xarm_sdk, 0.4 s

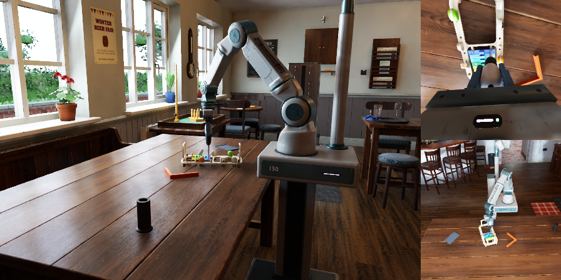R -163 -447 170, 1 0 -100, 95 31 1, 34. Base. Camera 1313 99 444, -92 -33 -19, -34 94 0
arm.set_servo_cartesian([-162.5, -447.1, 169.6, 179.6, 0.4, 107.8])
arm.set_gripper_position(263)
base.move(0.0, 0.0, 0.0)

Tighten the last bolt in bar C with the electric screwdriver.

arm.set_servo_cartesian([-163.2, -446.1, 165.0, 179.9, 0.0, 107.7])
arm.set_gripper_position(1)
base.move(0.0, -0.1, 0.0)
